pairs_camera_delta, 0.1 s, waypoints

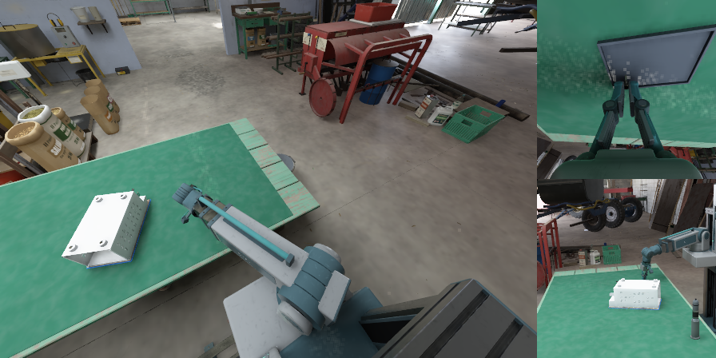R -271 161 886, 21 44 87, -74 -51 44, 6. Base. Head -28 50. Camera 806, 0 -65 -76

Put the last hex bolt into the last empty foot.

position x=-4 y=-8 z=-10 rotation rx=+0.0 ry=-0.1 rz=-0.2 grip=-6 | base forward=+0 left=+1 turn_left=+0.0
